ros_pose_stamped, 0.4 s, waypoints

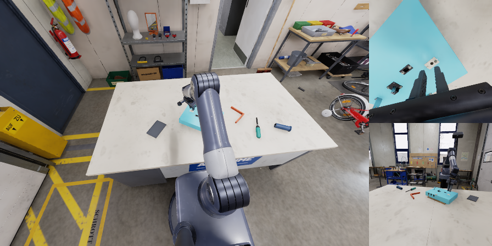R 683 16 112, 20 -18 -96, 81 59 5, 20. Base. Head -6 54. Camera 15 146 842, 58 -6 -81, -10 -99 0
pose: {position: {x: 0.6829, y: 0.0155, z: 0.1124}, orientation: {x: 0.452, y: 0.882, z: -0.037, w: 0.132}}
gripper: {position: 0.0196}
base: {forward: 0.0000, left: 0.0000, turn_left: 0.000}
head: {pan: -0.103, tilt: 0.941}

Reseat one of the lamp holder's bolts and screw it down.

pose: {position: {x: 0.6855, y: 0.0048, z: 0.1040}, orientation: {x: 0.597, y: 0.802, z: -0.006, w: 0.024}}
gripper: {position: 0.0116}
